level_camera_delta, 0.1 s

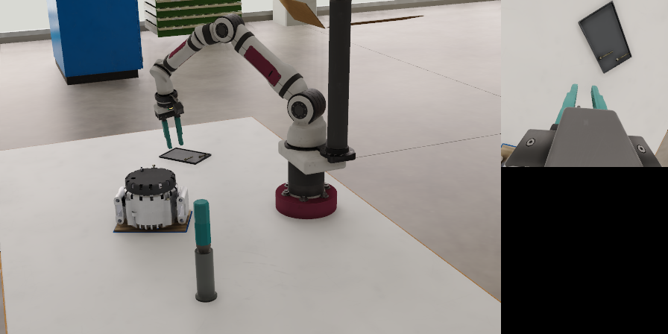R -253 706 2036, 8 98 16, 90 -14 41, 26. Camera 1561, -1 36 93, 100 2 0

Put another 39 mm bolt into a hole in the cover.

R509507516499519499500
